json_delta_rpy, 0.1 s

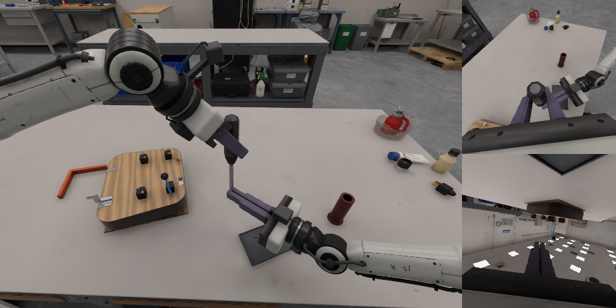R 497 8 157, 58 82 0, -82 58 0, 3. L 508 2 309, 35 -49 -80, -81 -58 0, 31. Base. Camera 154 3 595, 76 2 -66, 3 -100 0

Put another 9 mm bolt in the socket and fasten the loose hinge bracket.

{"right": {"grip": 0.04}, "left": {"position": {"x": -0.6, "y": -0.2, "z": -1.3}, "rotation": {"roll": 0.0, "pitch": 0.0, "yaw": -3.8}, "grip": 0.17}}
